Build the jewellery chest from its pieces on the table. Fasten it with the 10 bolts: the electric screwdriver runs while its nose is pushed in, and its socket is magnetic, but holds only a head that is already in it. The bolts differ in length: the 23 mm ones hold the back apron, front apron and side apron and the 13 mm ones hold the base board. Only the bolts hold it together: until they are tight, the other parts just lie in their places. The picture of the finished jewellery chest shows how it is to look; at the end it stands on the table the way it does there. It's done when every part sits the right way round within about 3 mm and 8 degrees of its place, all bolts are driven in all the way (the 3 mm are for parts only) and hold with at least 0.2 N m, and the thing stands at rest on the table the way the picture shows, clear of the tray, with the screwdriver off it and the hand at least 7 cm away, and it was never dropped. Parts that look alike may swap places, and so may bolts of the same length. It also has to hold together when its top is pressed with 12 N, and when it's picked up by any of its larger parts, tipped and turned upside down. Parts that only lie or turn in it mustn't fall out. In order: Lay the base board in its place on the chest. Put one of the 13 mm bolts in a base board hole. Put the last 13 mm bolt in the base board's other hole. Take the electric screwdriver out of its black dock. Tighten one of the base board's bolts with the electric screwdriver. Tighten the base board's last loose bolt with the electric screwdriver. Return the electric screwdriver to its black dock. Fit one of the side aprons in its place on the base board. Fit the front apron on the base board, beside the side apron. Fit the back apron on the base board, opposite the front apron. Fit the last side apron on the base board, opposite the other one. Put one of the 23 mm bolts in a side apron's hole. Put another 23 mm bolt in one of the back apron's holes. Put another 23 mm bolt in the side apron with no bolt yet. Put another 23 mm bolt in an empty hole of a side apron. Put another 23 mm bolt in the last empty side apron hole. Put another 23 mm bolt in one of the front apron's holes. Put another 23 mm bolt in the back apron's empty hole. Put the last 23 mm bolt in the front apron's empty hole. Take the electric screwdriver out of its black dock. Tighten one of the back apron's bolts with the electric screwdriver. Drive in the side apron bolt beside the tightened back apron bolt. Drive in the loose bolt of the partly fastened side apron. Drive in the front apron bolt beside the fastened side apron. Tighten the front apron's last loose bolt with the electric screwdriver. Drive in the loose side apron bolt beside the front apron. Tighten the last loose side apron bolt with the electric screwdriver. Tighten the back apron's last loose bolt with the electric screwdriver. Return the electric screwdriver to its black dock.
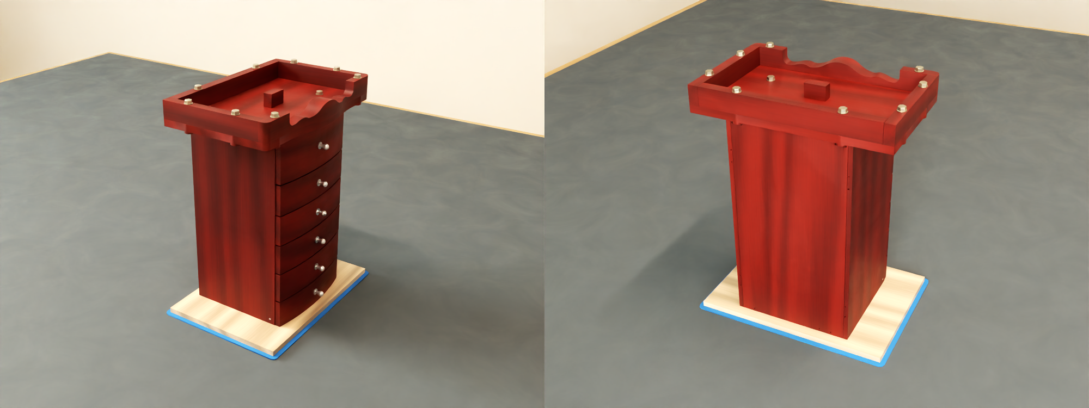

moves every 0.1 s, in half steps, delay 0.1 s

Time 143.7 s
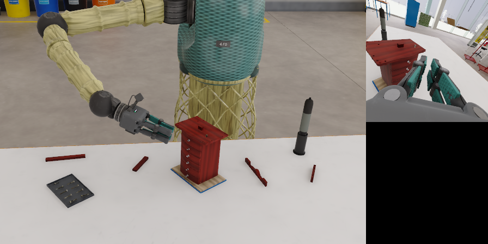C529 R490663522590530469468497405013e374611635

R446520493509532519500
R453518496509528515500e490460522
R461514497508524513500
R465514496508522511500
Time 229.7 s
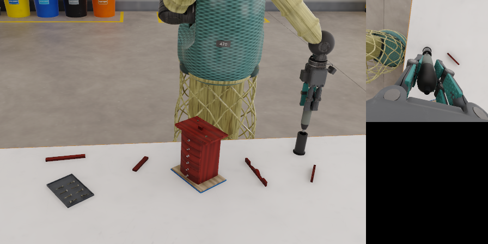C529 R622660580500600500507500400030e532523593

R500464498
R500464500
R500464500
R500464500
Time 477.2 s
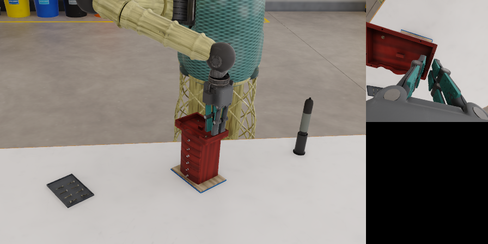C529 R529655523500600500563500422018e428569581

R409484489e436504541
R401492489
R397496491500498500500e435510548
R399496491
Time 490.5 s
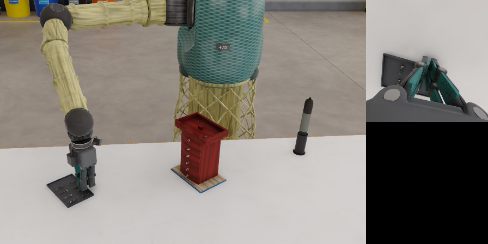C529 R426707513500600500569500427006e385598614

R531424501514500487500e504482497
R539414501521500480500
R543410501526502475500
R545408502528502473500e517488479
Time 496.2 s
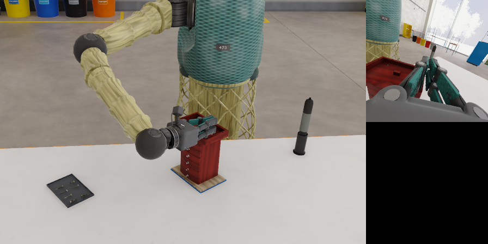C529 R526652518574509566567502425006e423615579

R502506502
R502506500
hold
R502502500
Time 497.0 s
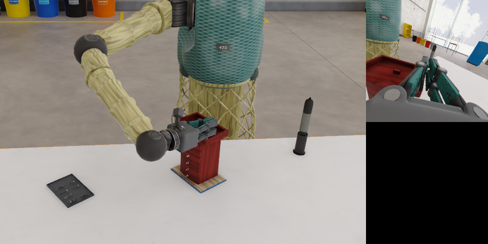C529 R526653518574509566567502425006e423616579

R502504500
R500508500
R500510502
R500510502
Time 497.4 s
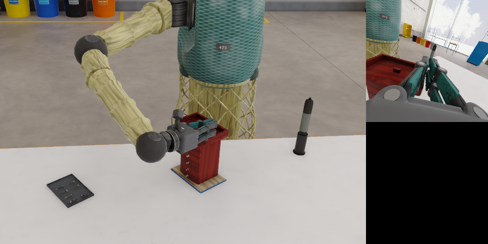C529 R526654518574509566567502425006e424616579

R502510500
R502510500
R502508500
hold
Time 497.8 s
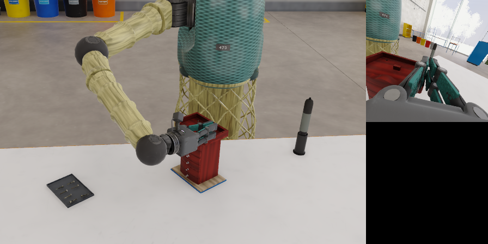C529 R526657518574509566567502425006e424618579

hold
hold
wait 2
R500500502500500500515
R500500502500500500507
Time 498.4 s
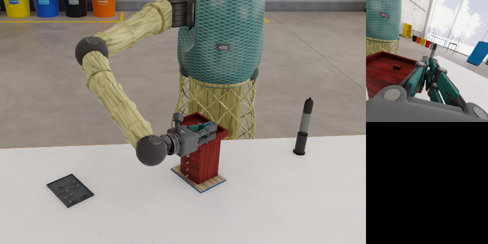C529 R526657518574509566567502425007e424618579

R500498500
hold
R502498500
hold
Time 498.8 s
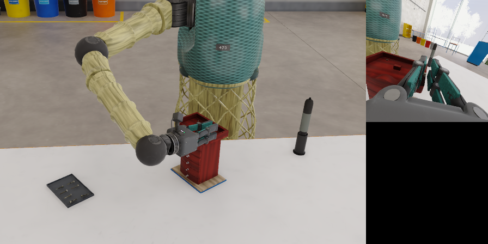C529 R526657518574509566567502425013e424618579

hold
hold
hold
hold
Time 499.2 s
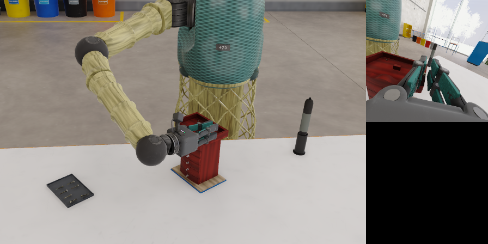C529 R526657518574509566567502425013e424618579

hold
hold
hold
hold
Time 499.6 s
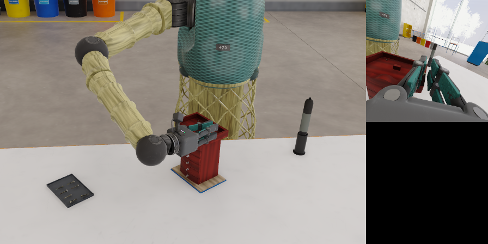C529 R526657518574509566567502425013e424618579

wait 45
R500496500e498506502
R493486493
R482480487
R465482486496500503500
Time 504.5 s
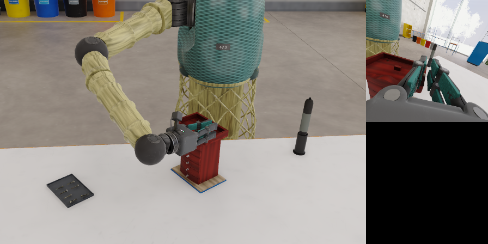C529 R524655517574509567567502425013e424618579

R447494487491500508500
R429512490487500516500
R419528491481500521500
R418534494476500526500
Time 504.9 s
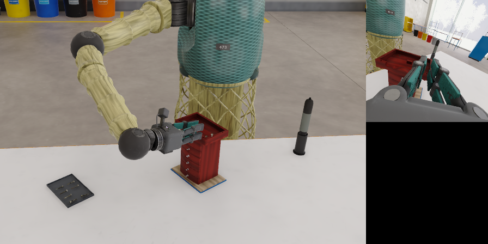C529 R512655514573520565566502425013e420614581

R418536494476500528500
R420536493476498528500e467472522
R420540495474498529500
R420540495474498529500
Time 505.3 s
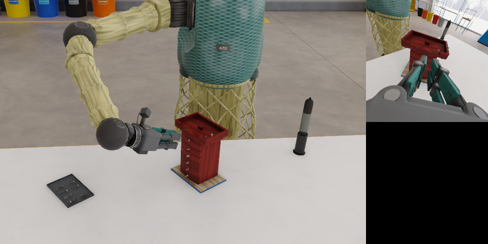C529 R494664513566545560566502425013e413607585

R418532494474500527500
R420536493474500527500
R420536493476500528500
R420538493476500528500e469478530
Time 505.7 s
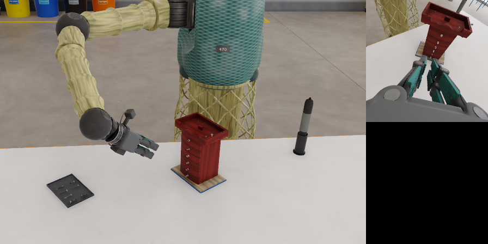C529 R476672511555567549566501425013e406601591

R420538495474500529500
R420538495474500529500
R422540493476500528500e471486529
R421538491476500528500
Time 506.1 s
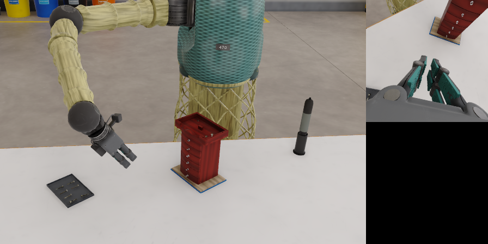C529 R458681510540585535566501424013e399596598

R420540493474500529500
R418540496474500529500e472492535
R420536493474500527500
R420540493476500528500
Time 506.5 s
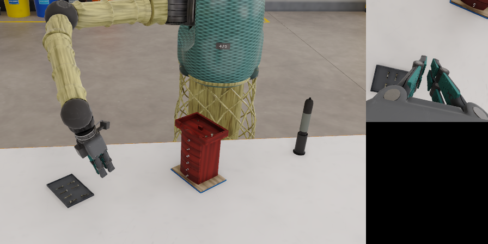C529 R440690508521596519565500424013e394594604

R424538493476500526500
R428544494480500524500e480506524
R435546497485500519500
R453544498490500512500
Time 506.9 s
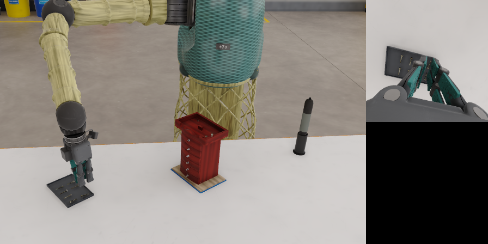C529 R424698507504600503566500424013e389594610

R473540498
R492530499
R500522500
R500510500
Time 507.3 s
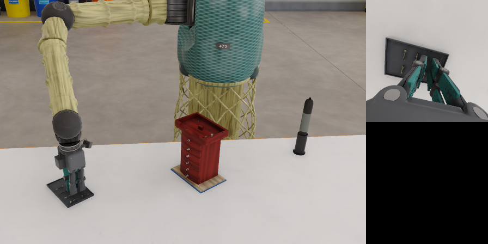C529 R418707507500600501566500425013e388596610

hold
hold
hold
hold
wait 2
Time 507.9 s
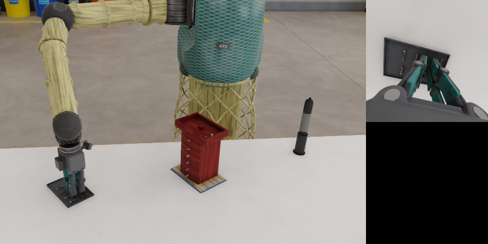C529 R418707506500600500566500424013e388597610

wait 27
R504500501
hold
R502502502
R502504500
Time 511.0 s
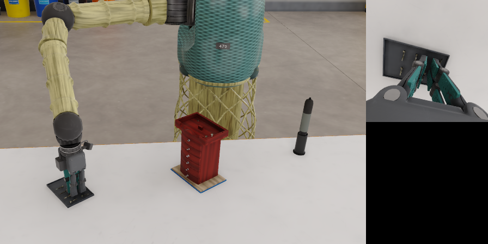C529 R419708507500600500566500424013e389597610

R502504500
R502504500
hold
R500502502
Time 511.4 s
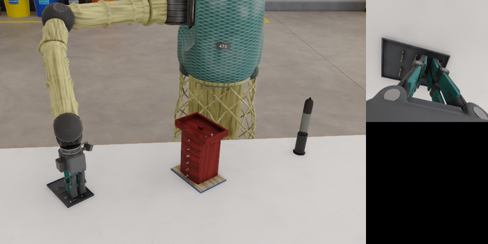C529 R419709506500600500566500424013e389597610

R500504502
R502504502
R502504500
R502498500
hold
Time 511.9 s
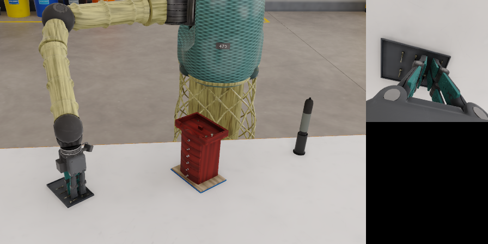C529 R419709507500600500565500424013e389597609

hold
hold
hold
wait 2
R500500500500500500487
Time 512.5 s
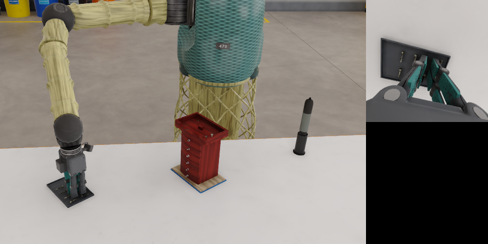C529 R419709507500600500566500424013e389597609

hold
R502500502
hold
hold
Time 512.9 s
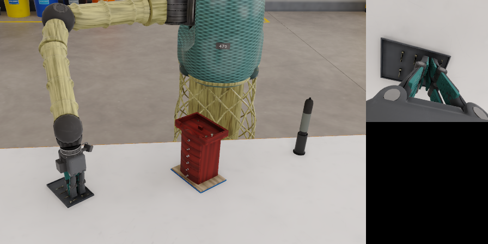C529 R419709507500600500566500424006e389597609

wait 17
R502498500
R504484499
R508466501
R517446507502500498500
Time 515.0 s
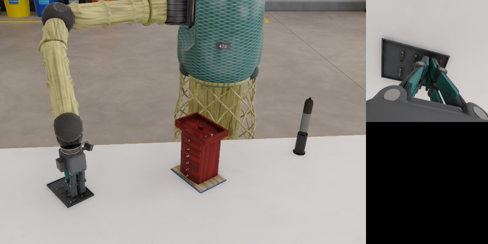C529 R419707507500600500565500424006e389597610

R529434513505502493500
R538418518514502485500e492480514
R546410521521502478500
R550404522524504472500
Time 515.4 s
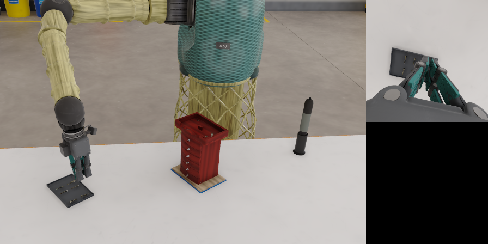C529 R426692510508600506565500424006e387591612

R553404523525504469500
R555404525525504469500e502490500
R559404526525504469500
R564408530525504469500
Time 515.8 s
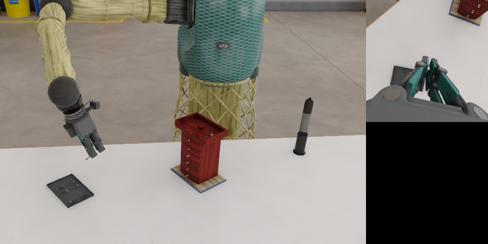C529 R437672515529593522562499422006e387587614

R570416531525502467500
R581424533527502467500e503506493
R585434536527504467500
R590448539525504467500
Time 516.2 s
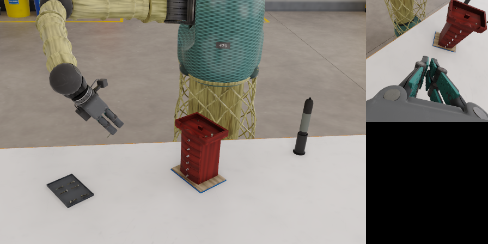C529 R452654522549579537560500420006e387586613

R595460545523504466500
R601474546523504466500
R603488545525504467500e501536494
R605494545525504467500
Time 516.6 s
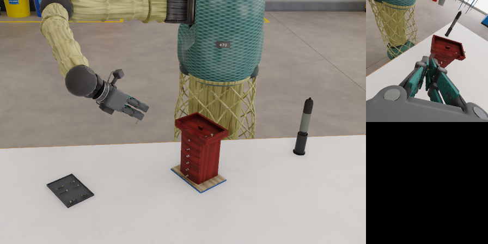C529 R473647531566559546558499418006e387589613

R603498545523504466500
R601498546523506466500
R603498545523506466500
R603498543521504468500
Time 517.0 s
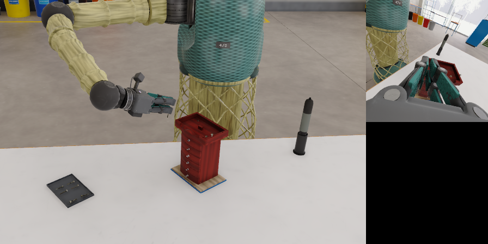C529 R494646541579533552555499417006e388596610

R600500542519504470500
R590502537514504477500
R572506532510504486500e510534488
R550514522505502493500
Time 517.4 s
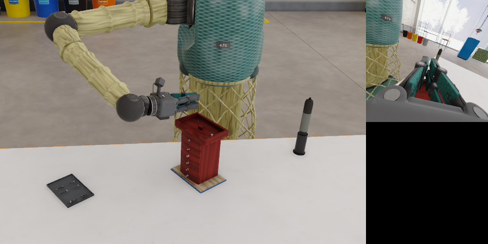C529 R514646549584511553554499416006e391604607

R529522513
R513520504
R504516501
R502508502
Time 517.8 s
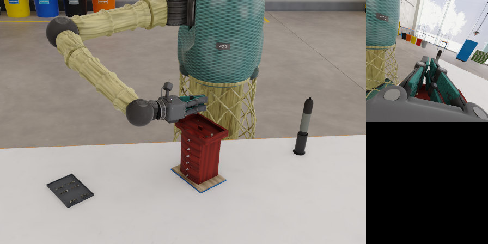C529 R520650551584509553553499415006e393609605

hold
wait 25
R502502500
R502504500
R502506502
